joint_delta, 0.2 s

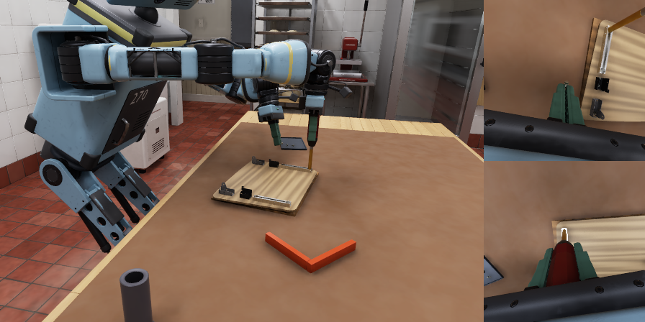R joints 121 -1 -93 43 93 -89 45, 645 -23 132, 0 -1 -100, -1 -100 0, 30. L joints 85 32 -60 109 56 -86 54, 531 88 68, 29 -27 -92, -22 -95 21, 2. Torso joints 366. Base. Camera 662 -1072 426, -20 92 -35, 98 22 2

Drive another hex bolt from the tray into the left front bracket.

R496499499498499504499470 L501468472514439529471499 B500500500
